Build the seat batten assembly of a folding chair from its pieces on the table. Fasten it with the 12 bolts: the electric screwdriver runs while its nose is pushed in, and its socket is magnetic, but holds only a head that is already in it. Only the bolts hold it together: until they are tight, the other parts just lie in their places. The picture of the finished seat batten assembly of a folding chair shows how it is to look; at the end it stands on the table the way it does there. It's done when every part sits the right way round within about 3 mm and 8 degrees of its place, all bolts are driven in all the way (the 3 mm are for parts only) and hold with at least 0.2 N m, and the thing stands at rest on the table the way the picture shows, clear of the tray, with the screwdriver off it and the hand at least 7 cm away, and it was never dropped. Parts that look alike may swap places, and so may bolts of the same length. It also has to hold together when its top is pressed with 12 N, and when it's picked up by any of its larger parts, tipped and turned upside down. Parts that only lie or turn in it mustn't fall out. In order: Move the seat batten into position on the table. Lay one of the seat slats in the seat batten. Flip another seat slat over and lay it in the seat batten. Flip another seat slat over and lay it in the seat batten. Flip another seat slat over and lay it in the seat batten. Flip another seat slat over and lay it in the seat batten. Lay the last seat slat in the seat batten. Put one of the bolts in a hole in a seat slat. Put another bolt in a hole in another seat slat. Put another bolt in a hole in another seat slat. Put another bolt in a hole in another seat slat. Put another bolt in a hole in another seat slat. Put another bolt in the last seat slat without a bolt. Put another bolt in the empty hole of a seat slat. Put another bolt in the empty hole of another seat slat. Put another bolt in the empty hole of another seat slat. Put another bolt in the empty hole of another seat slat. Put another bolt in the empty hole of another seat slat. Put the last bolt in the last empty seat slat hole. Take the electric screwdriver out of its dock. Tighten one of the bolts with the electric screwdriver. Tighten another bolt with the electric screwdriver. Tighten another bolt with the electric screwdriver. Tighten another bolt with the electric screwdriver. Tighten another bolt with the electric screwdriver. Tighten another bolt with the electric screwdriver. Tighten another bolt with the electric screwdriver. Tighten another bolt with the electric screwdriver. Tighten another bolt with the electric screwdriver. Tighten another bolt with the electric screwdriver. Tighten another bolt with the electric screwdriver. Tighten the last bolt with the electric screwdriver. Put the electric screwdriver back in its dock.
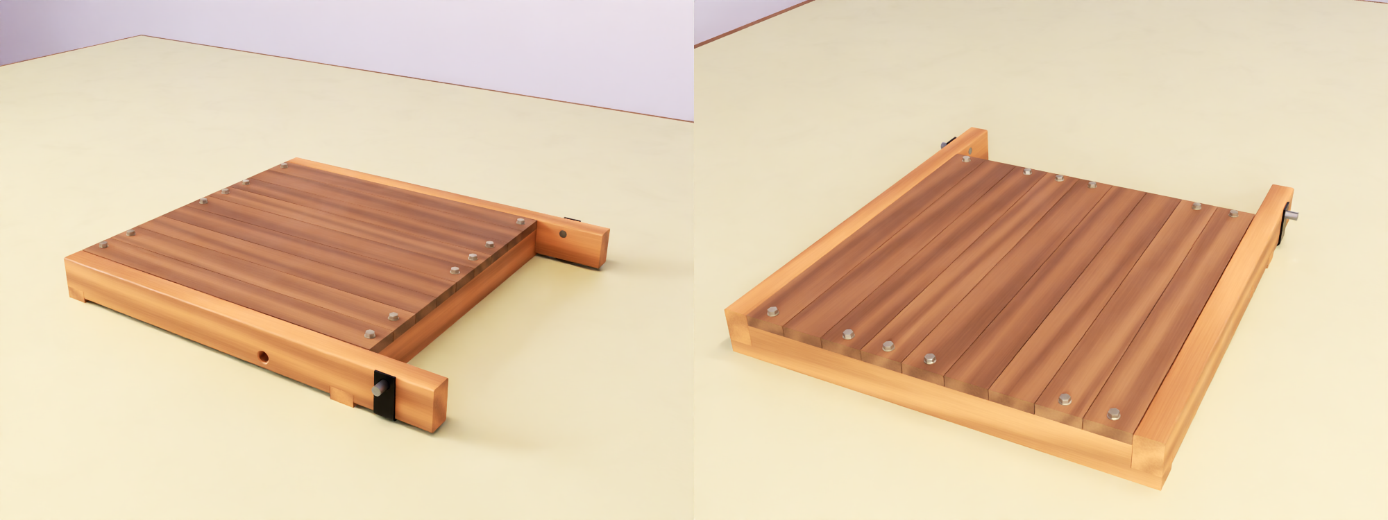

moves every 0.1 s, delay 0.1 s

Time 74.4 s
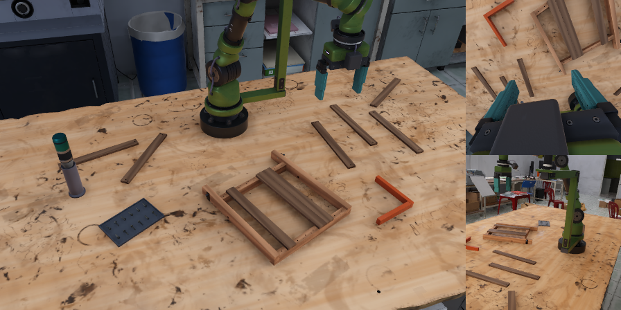C539 R564634476500600500404500471094e512586533

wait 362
R499502500
R497507498500499500500
R493514496500498500500
R487526493500496500500
R483536490500494500476
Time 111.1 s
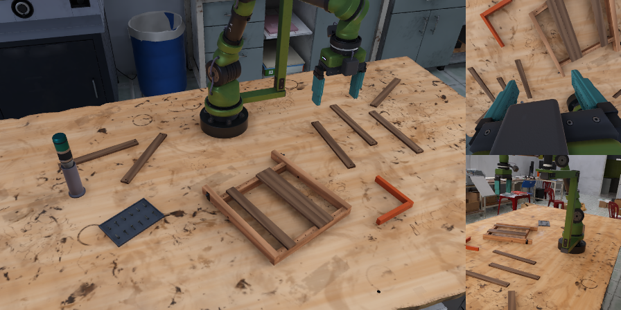C539 R562638475500600500405500469094e511586533

R480542488500493500500
R478545487500492500500
R478546486500491500500
R478546487500491500500
R478546488500491500500
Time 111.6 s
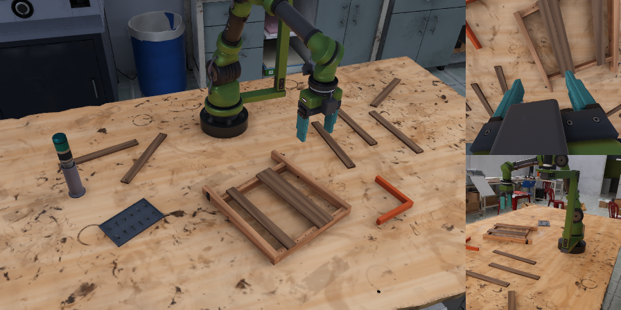C539 R551662468500600500411500455070e509586531

R479545489500491500500
R480544489499492500500
R482542489499493500500
R487536492500494500500
R492527496500496500500
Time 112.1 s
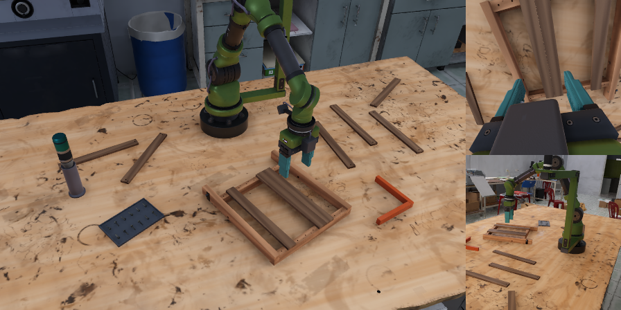C539 R540686462500600500419500442070e509589523

R496518498
R499511499
hold
R500501500
hold
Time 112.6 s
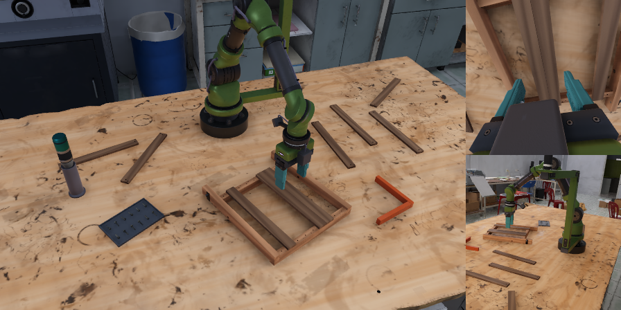C539 R538694461500600500420500440070e510592519

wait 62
R500501500
R500505500
R499511500
R499518500
R499523500
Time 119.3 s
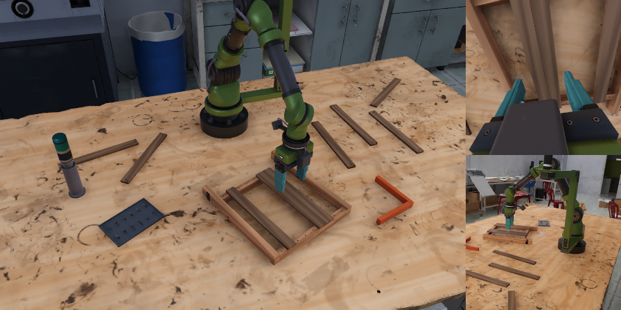C539 R538697461500600500420500440070e511592518

R499522500
R499518500
R500513500
R500508500
R500504500
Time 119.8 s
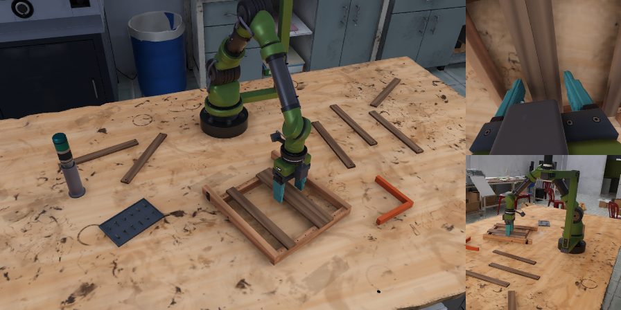C539 R538707461500600500420500440070e513596513

R500501500500500500460
R500500500500500500460
R500499499500500500460
hold
R500500500500500500460
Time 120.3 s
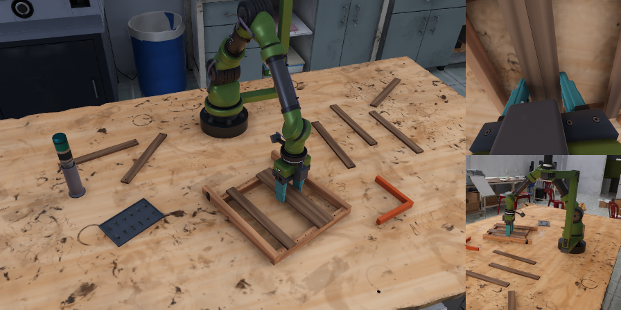C539 R538707461500600500420500440054e513597512

R500500500500500500490
R500500500500500500490
R500500500500500500490
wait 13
R499496501500499500500
R498491501500498500500
R494489503499493500500
R488489507499488500500
R485492509500485500500
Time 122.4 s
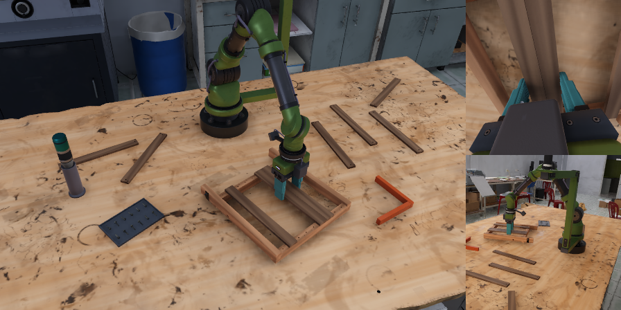C539 R537705462500600500423500436054e511595514

R485495509500485501500
R486498509500485501500
R486498509500485500500
R486498508500485500500
R487499508499485500500
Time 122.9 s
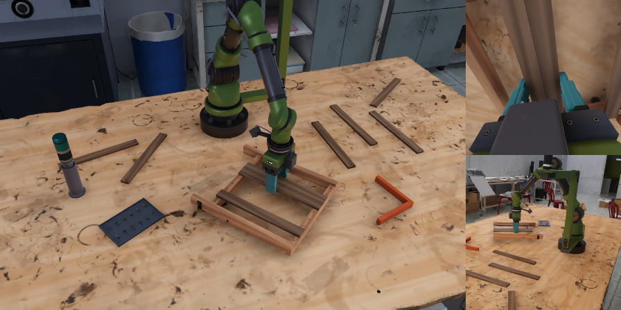C539 R530703467500600501443501418054e505591518

R486499508499485501500
R486500509500485501500
R486501508500485500500
R485502509499485500500
R487504508499487500500
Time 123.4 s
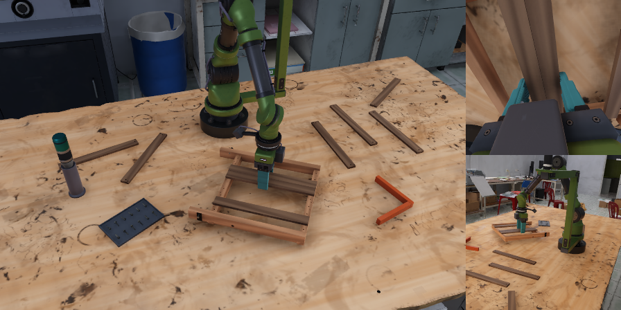C539 R522703472500600501470501405054e501589521

R491506505500490500500
R495506503500494500500
R498505501
R500503500
R500501500
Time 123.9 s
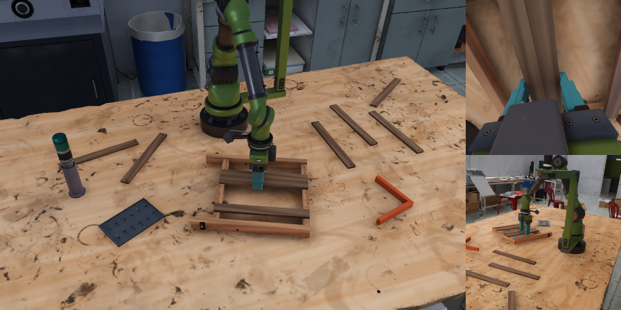C539 R517706475501600501489501401054e498589520

hold
R500499500500500500500
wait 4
R500500500500500500514
R500500500500500500512
R500500500
hold
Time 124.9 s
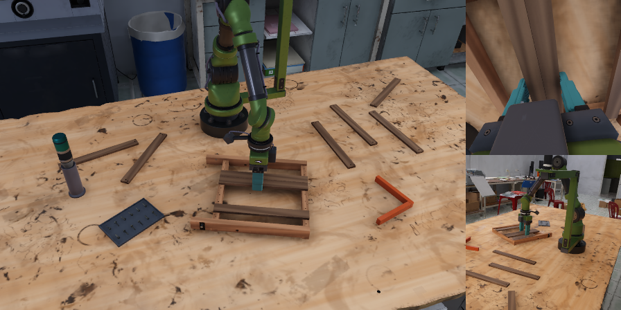C539 R517707475500600500488500401056e499589520

hold
hold
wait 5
Re496500498
hold
hold
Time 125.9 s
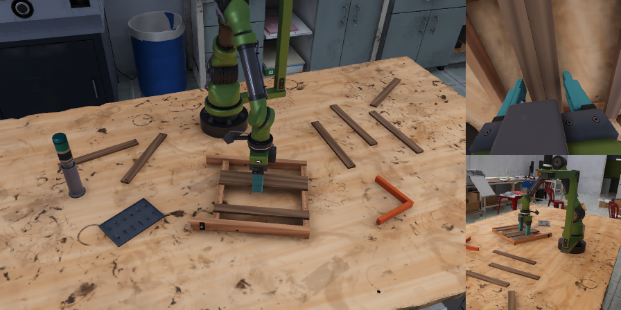C539 R517707475500600500488500401066e498589520

hold
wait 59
R500497500
R500492500
R504485503500501500500
R512477509500503500500
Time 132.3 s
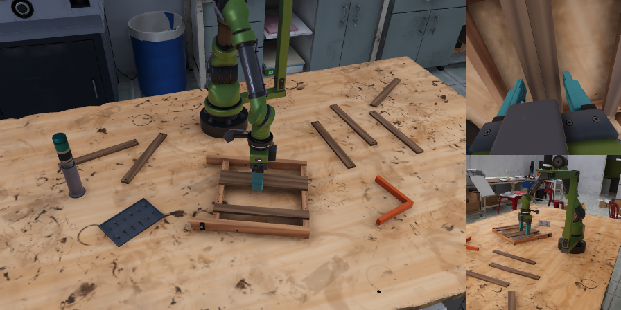C539 R517705475500600500488500401066e497589521

R522476516500506500500
R532483523500508500500
R539491528500509500500
R541496530500510500500
R541499530500510500482
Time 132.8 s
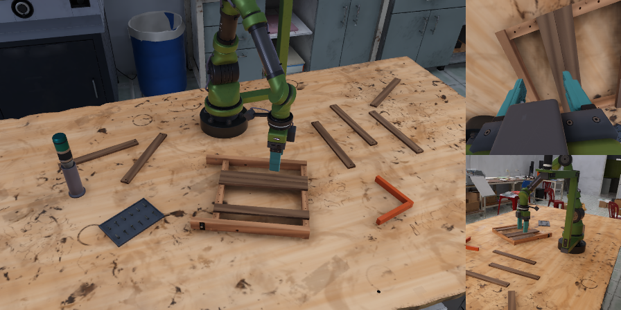C539 R533696486500600500475500403066e500584532

R541500529501511500500
R540500529501511500500
R540500531500511499500
R541500531500512499500
R541499531500512500500
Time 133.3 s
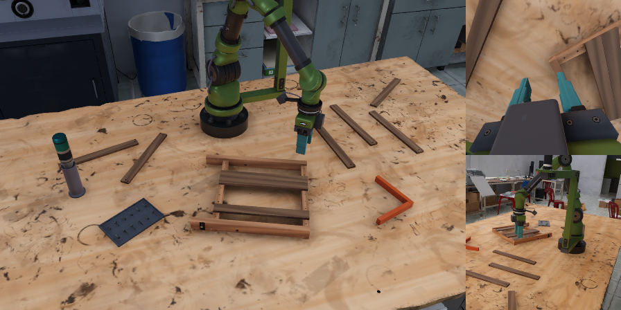C539 R553696500500600500458500409048e507585534

R541499531500512500500
R541499530500512499500
R541500530501512499500
R541500530501512500500
R540500531500513500500
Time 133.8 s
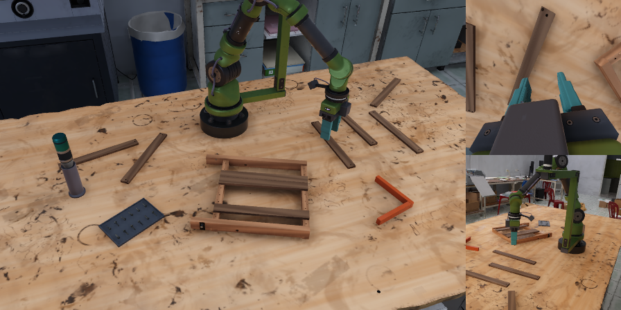C539 R578695518500600500437500423048e519588535

R540500530500512499500
R540499530500512499500
R540499530500512500500
R540499530500511500500
R541499530500511499500e527518507
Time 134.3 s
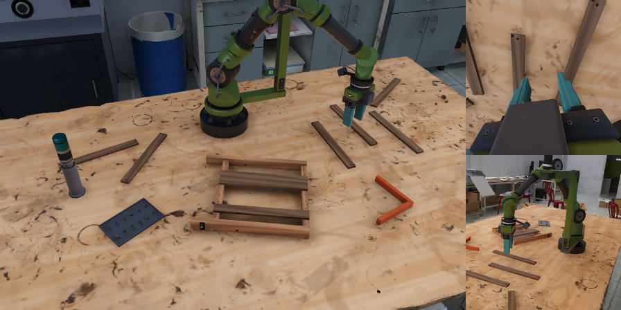C539 R600695535499600500421499439048e533594538

R541499530500511499500e527522502
R541500530500510499500e529526499
R540501529500509499500e529530499
R538503528500509499500e529533500
R533506524500508499500e526533502
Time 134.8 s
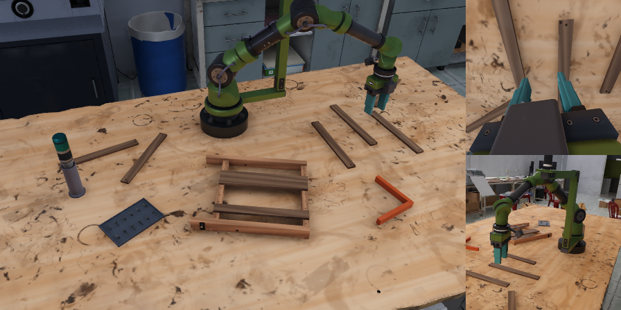C539 R622695551500600499410499456048e549608540

R525510518500506500500
R516512511501503500500e514522503
R508511506501501499500
R503508501e502506495
hold
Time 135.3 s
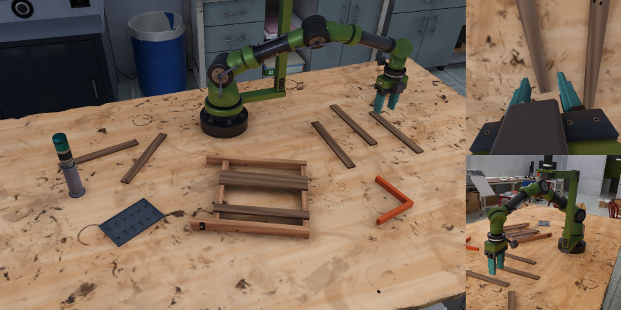C539 R632700558500600500407500463048e559621541

hold
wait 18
R500500500500500500496
R500502500
R501506501
R502513501500500500506
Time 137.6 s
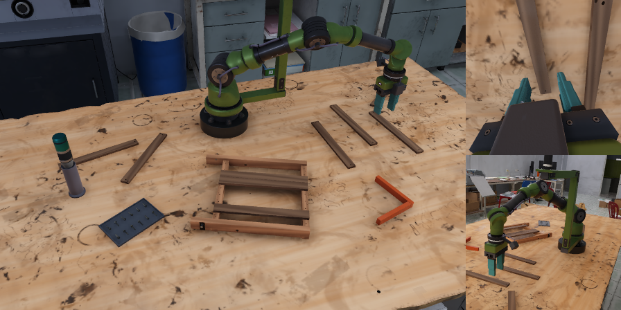C539 R632701558500600500407500463047e559622540

R502518501499500500506
R502518501499500500506
R502515501500500500506
R501512500
R500508500500500500496
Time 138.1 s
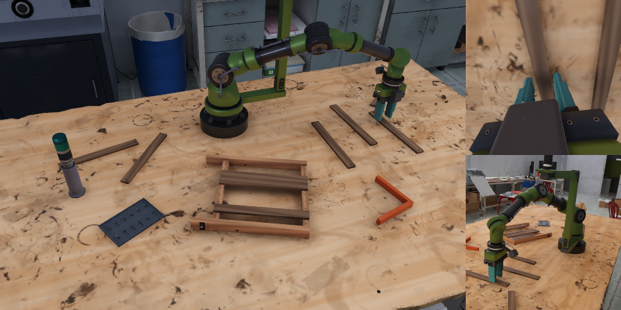C539 R633708558500600499407500463036e562626541

R500505500
R500502500500500500496
hold
R500499500500500500496
hold
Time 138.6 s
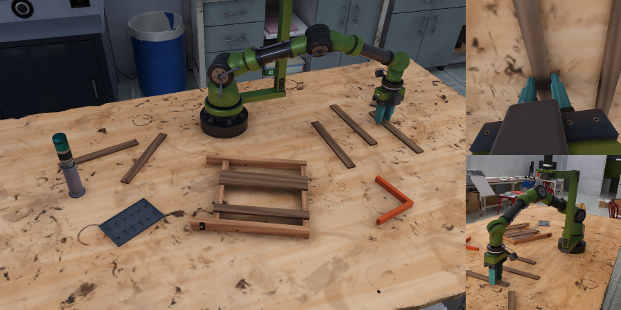C539 R633711558500600499407500463028e562628541

R500500500500500500496
R500500500
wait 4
Re499492516
hold
R500499500
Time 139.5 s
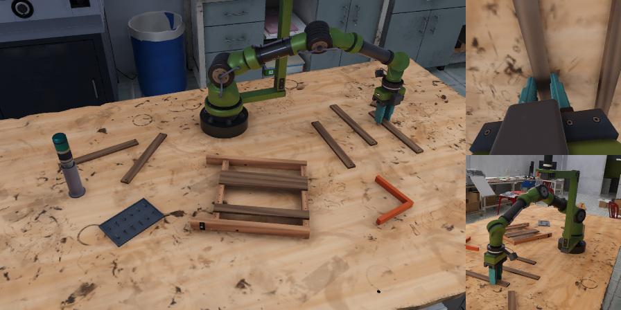C539 R633711558500600500407500463026e562626544

R500494500
R499487499e497496493
R493480492500504500500e492489483
R485476483500509500500
R477479473500513500500
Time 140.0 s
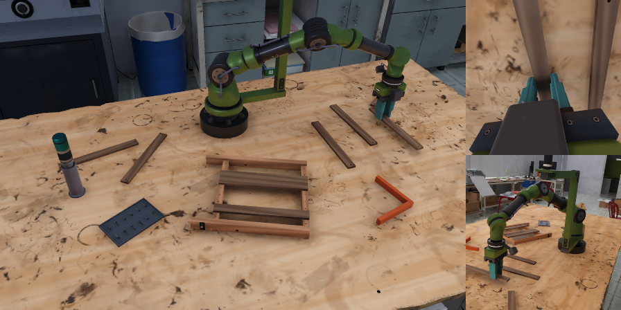C539 R631705556500600499406500467026e560623542

R470486465500516500500
R467493461500519501500
R466497461500520501500
R465498461500520500500
R465498460500521500500
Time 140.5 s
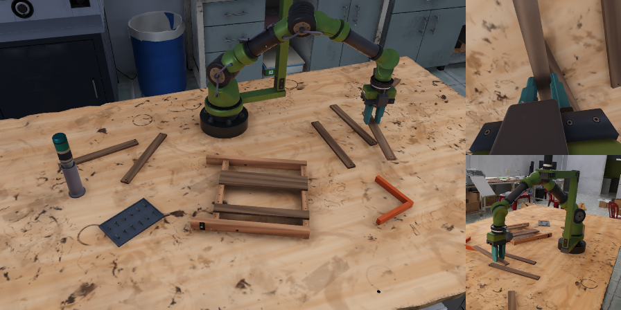C539 R614699537500600500400500499026e547608532

R465499460500521501500
R465499461500522501500
R466498461500522500500
R466498461500523500500
R466499460499523501500
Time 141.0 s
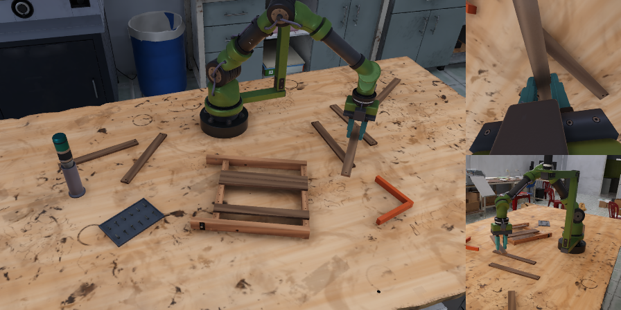C539 R595699516500600500408500540026e532598526

R466499460499523501500
R466499460500523500500
R466499460500523500500e481495491
R466498461500523500500
R466498462500522501500
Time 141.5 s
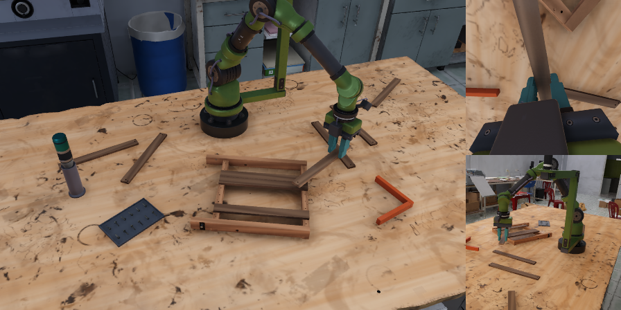C539 R578698496500600500431500572026e521594523

R466498461500522501500
R465499460500522500500
R465499460499522500500
R465499460499521500500
R466499461500520500500
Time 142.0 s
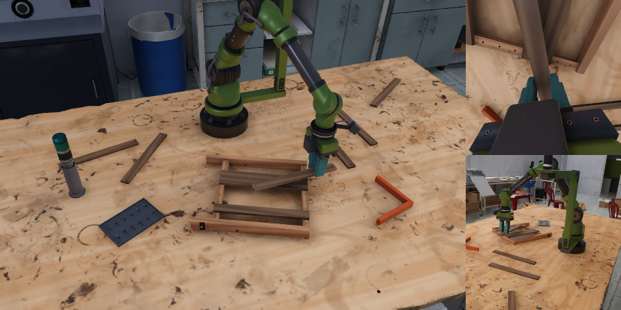C539 R559697475500600500467500594026e514593519

R466499462500519501500
R468500464500518501500
R471501466499516500500
R475503471499513500500
R480505478500509500500e492508487
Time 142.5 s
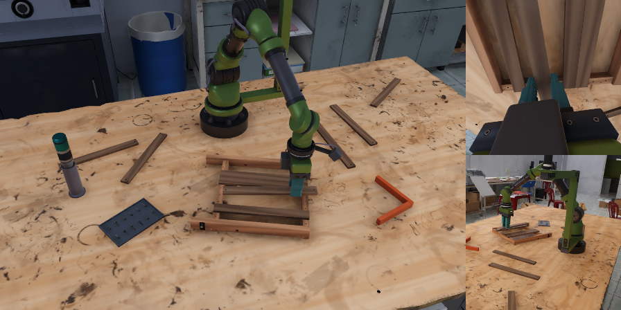C539 R539697453500600500504500600026e510596512

R488506486500505500500
R495507494499503500500
R499505498
hold
hold
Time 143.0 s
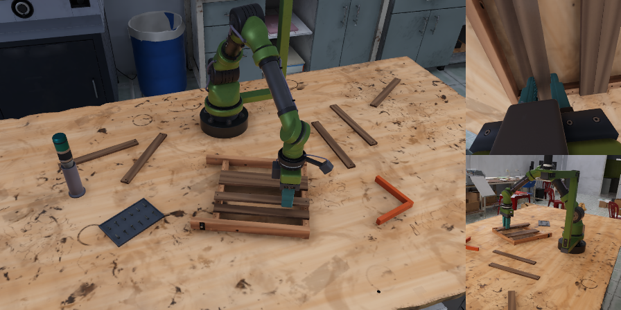C539 R535700448500600499512501599026e508599507

hold
hold
hold
R500500500501500500500
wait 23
R500501501502500500500
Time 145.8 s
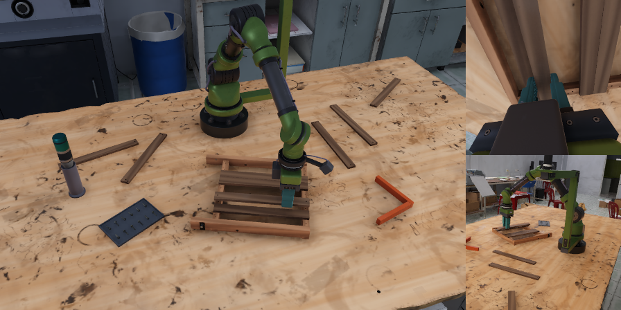C539 R535700448500600500512500599026e508599507

R500503501506500500500
R501504500507500499500
R501504500507500499500
R500504501505500500500
R500504500503500500500
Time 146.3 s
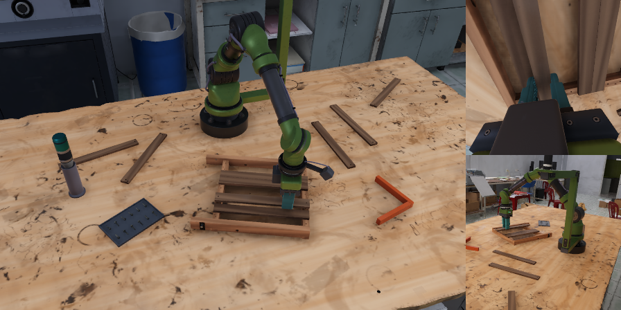C539 R535702449501600509512491599026e508602503

R500503500502500500500
R500502500
R500501499
R500500498
R499500499497500500500
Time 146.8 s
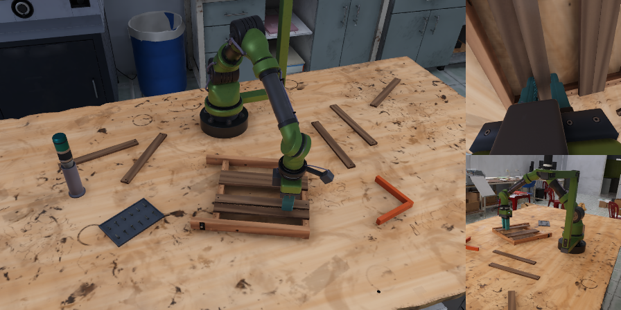C539 R535703449501599513512487598026e508604501

R499501500493500501500
R500501500492500501500
R501501500493500501500
R501502500495500500500
hold
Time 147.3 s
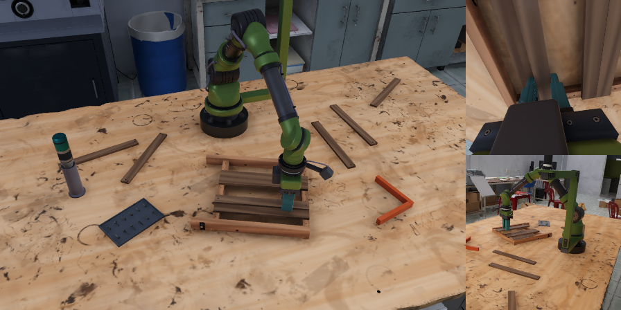C539 R535704448500600503512497599026e509601505

hold
hold
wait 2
Re518500508
R500500501500500500514
R500500501500500501507
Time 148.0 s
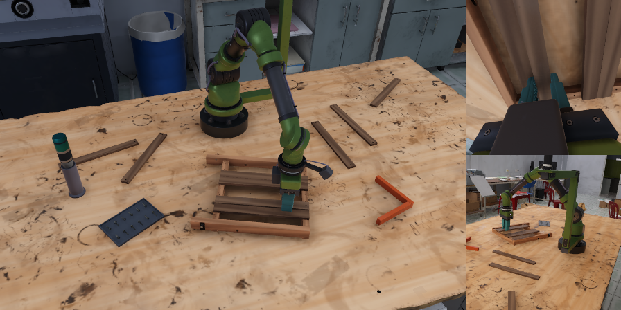C539 R535704448500600501512499599026e512601506

R499500500
hold
R500500500500500500496
R500500500
hold
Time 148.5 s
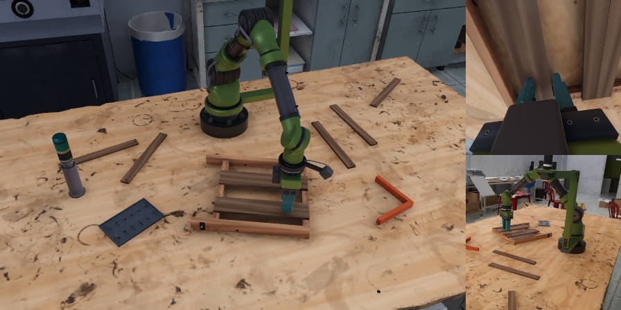C539 R535704449500600501512499599033e513601507

R500500500500500500497
hold
hold
R500500500500500500507
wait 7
Re507500503
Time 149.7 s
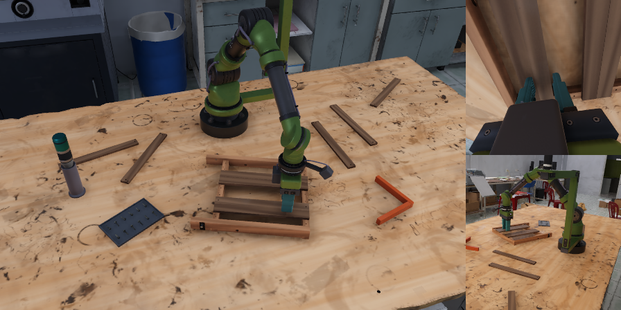C539 R535704449500600501512499599033e513601507

hold
hold
hold
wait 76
R500498500
R499493500
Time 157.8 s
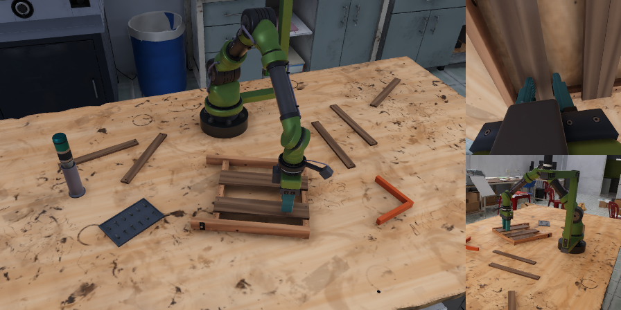C539 R535704449500600501512499599033e515601508

R494487501500498500500
R482484505500495500500
R468485509500491500500
R458490511500488500500
R453494512500486500515
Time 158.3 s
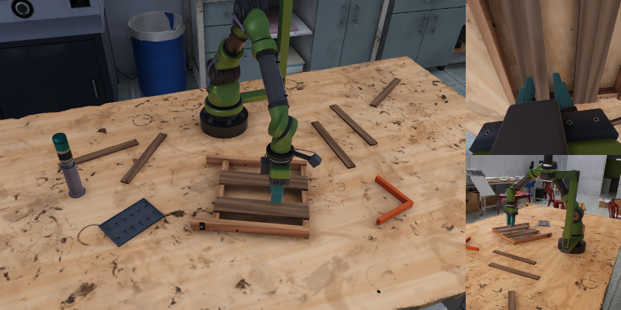C539 R525697451500600500502500600033e510596512

R451497512500485500500
R450499513500485500500
R450499513500484500500
R451499512500483500500
R451499512500483500500
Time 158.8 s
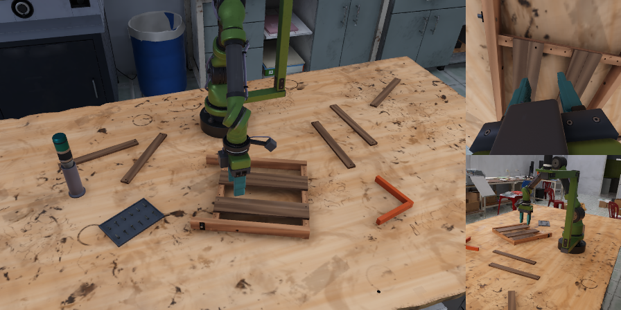C539 R498696459500600500473500596048e498590518

R451499513501483500500
R451499512500483501500
R451500512500482501500
R450500513500482500500
R450499513500482500500
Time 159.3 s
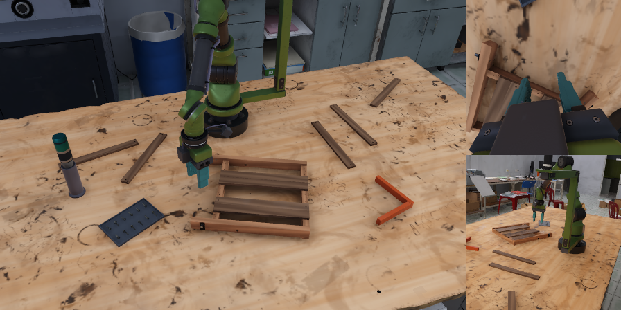C539 R474695465500600500446500584048e488588522

R450499512500483501500
R450499512500483501500
R450499513500483500500
R450499513500483500500
R450499513500484501500
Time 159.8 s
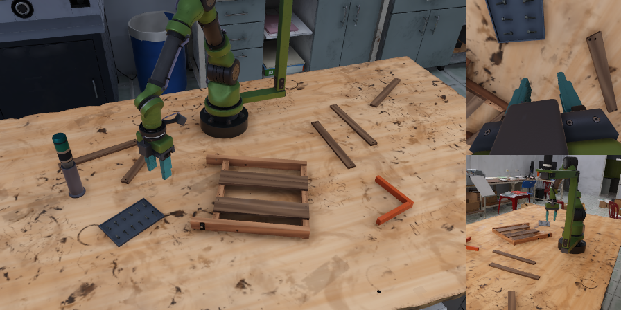C539 R444695473501600500420501560048e478588524

R451500512500485501500
R454502511500486500500
R459505510500488500500e484510492
R468509508500491501500
R479511506500494501500e493509488
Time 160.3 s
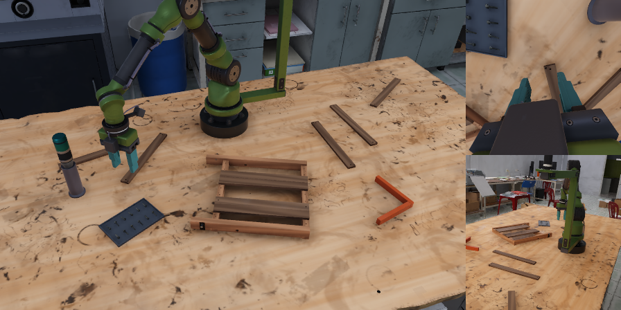C539 R420696479501600500408501538048e466592522

R489511503500497501500
R497509500
hold
hold
hold
